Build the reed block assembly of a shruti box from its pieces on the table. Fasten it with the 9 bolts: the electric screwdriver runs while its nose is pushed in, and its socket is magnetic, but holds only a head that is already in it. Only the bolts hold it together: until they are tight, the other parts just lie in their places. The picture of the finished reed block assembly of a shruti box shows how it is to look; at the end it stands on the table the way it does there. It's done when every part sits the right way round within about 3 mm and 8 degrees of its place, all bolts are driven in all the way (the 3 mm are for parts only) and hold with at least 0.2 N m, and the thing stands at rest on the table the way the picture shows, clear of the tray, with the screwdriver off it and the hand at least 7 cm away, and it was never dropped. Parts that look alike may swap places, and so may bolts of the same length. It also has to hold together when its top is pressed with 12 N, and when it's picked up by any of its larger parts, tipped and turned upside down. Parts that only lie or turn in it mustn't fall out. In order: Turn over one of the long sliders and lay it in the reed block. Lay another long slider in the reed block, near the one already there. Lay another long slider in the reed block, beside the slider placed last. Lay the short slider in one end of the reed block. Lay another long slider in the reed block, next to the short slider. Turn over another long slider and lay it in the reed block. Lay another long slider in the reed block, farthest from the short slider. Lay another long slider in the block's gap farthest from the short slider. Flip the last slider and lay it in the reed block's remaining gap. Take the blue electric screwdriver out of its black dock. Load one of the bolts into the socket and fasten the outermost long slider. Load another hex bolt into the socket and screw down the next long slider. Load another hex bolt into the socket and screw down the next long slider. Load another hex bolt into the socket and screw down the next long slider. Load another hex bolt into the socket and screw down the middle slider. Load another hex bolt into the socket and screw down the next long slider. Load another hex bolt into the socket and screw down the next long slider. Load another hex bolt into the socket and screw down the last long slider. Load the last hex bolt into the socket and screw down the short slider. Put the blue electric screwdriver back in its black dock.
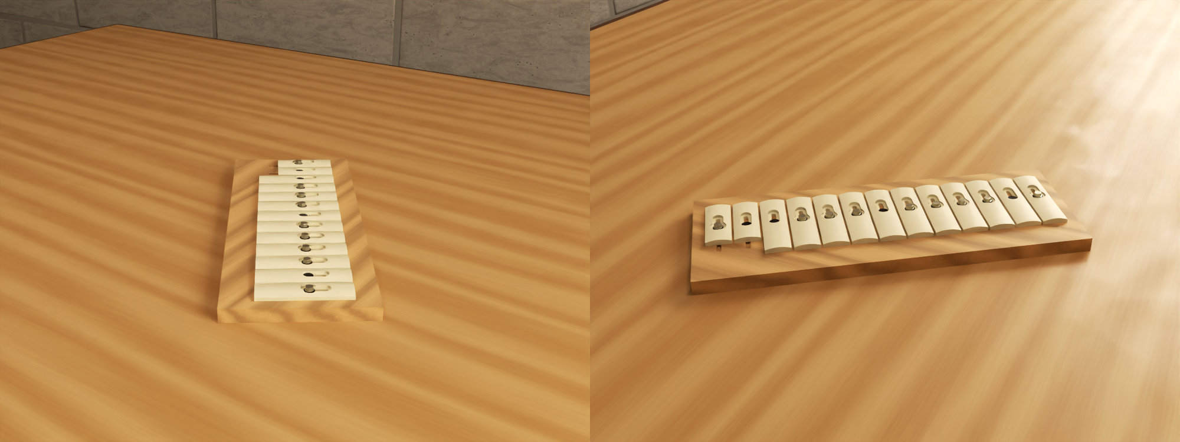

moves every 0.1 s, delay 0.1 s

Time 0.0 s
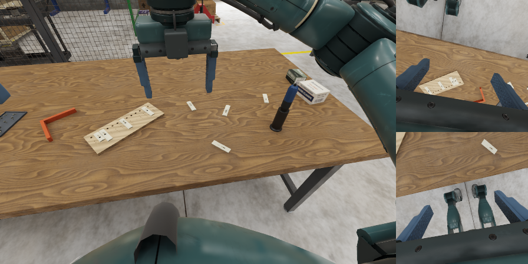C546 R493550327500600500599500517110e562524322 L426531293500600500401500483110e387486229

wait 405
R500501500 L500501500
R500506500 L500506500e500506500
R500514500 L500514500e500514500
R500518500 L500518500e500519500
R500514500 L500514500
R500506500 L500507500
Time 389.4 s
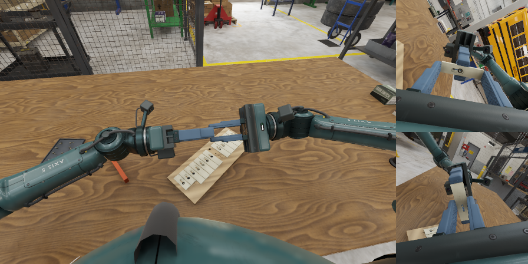C546 R509573321401501485488436576019e622551287 L510573321599499514508423437072e395578268

hold
R500500500500500500500
hold
R502500500 L499500500
R513500502 L494500499
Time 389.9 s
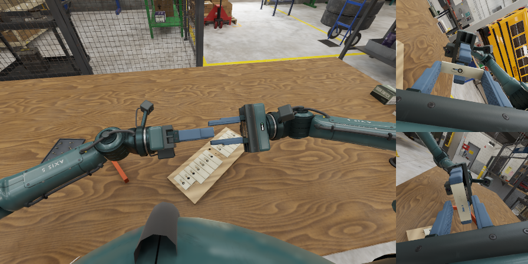C546 R509573321401501485488436576034e622551287 L509573321599499514508423437072e395578268

R526500504500500499500 L489501499500500501500
R530495507501500493500 L496511503500500513500e493480508
R528489508502500485500 L507523509499501526500e499459529
R528492509504499477500 L512529514499501533500
R532498510504499472500 L511531516499501535500
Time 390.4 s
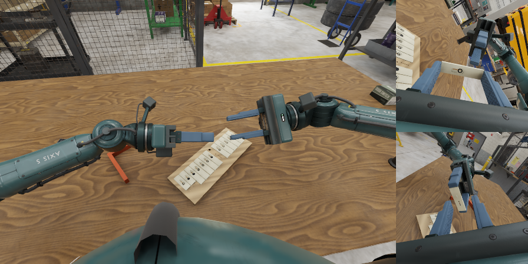C546 R523571324403521485475437574034e628543280 L510582324595529513530428437072e394564277

R534499513504500470500 L509530516500501535500e526437543
R535498514504500470500 L508529514499502535500
R535497514505500470500 L507528514498502535500
R536497514505500469500 L507528515498502535500
R536495513504500469500 L507527515498503535500
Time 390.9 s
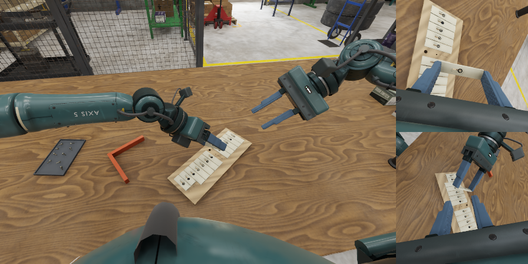C546 R542570331429570489444454569034e628536279 L514598332560580508565458436072e414539297

R536493512504500469500 L507525514498504535500
R536492512505500469500 L507524513497504534500
R536491512505500470500 L507523513497504533500
R536491513504499470500 L505517509497503524500
R536490513503499470500 L503509505498502514500
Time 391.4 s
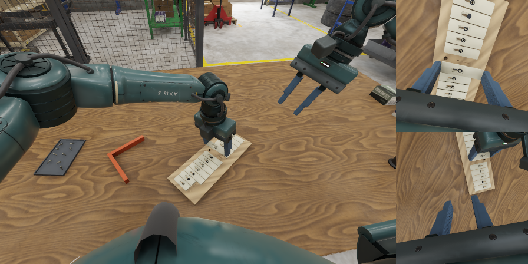C546 R561566338477597497427484567034e624530286 L517610339506600501574496433072e451534303

R526492509503500477500 L500504502499501506500
R515495505502499486500 L500502500
R507499502
R502500501 L501501499
hold
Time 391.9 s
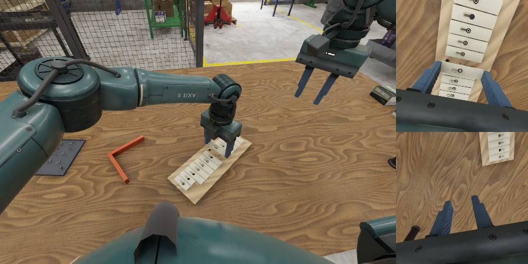C546 R570563341499600500425499566034e621528289 L518611339500600500573500432072e455535303

hold
hold
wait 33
L500504500
L500508499
L501512498
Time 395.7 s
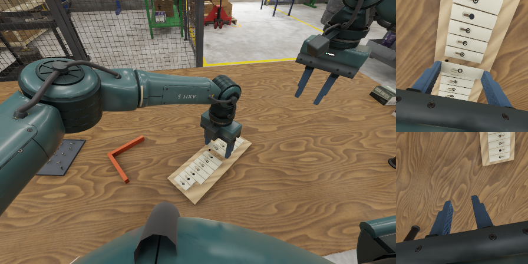C546 R570563341499600500425499566034e621528289 L518612339500600500573499432072e455536303

L501514498
L500512499
L500508500
L500505500
L500505499
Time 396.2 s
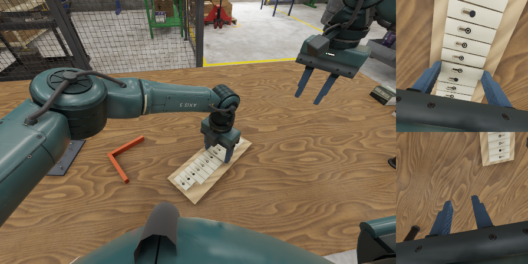C546 R570563341499600500425499566034e621528289 L518618338500600500573499432072e456539303

L499503499
L498502498
L499502499
L500502500
L501502501
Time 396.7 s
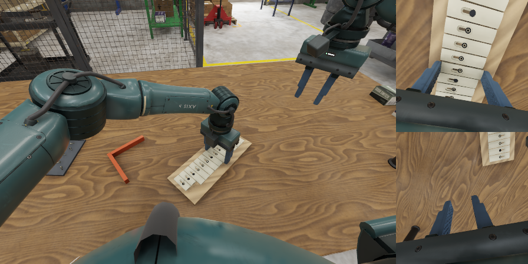C546 R570563341499600500425499566034e621528290 L518618338501600500574499432072e456539303

L502502502
L500503502
L498503502
hold
L497502502
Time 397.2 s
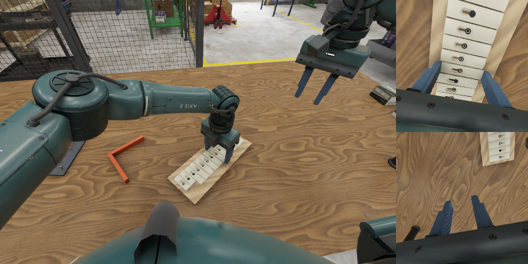C546 R570563341499600500425499566034e621528290 L518618339501600499573499432072e456539303

hold
L498502502
hold
hold
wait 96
R502500500500501499522 L499502501500500500514
